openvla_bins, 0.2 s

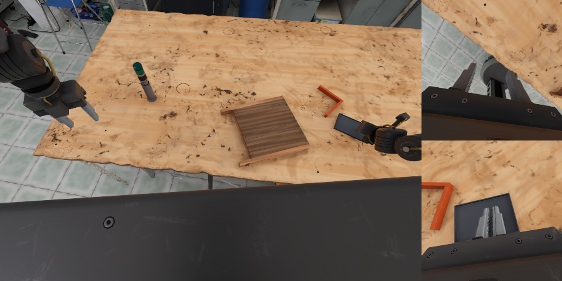R 665 -56 776, 38 -27 89, 85 48 -22, 6. L -372 -61 525, 0 44 90, 95 -29 15, 60. Base. Camera 720, 0 -44 -90

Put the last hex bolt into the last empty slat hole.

99 128 113 109 117 141 0 128 128 128 128 128 128 139 128 128 128
